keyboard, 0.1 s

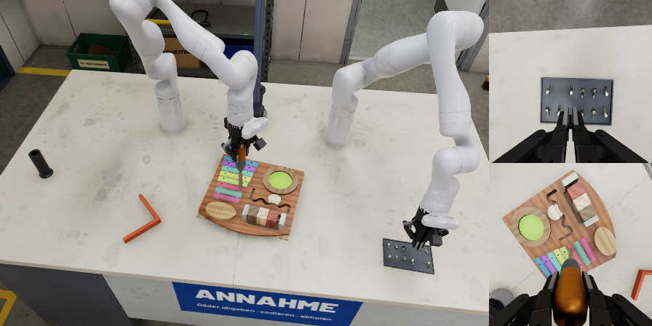R -12 893 824, 0 100 0, -73 0 -69, 34. L 521 1031 588, -3 98 -19, -99 0 16, 4. Camera 1103, 0 75 66, 100 0 0

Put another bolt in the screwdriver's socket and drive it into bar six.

R> x34 L> x4
